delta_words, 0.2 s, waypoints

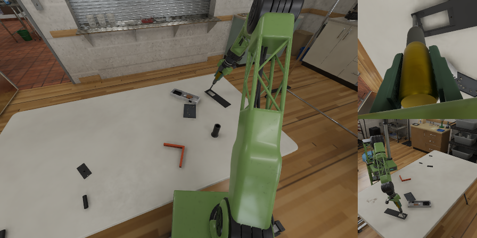R 305 586 974, -29 93 23, 45 34 -82, 34. Base. Head 2 48. Camera 746, 0 74 67, 100 0 0

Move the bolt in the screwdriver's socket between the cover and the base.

R left 2 up 1 away 2 tipnear 1 close 34 B500500500
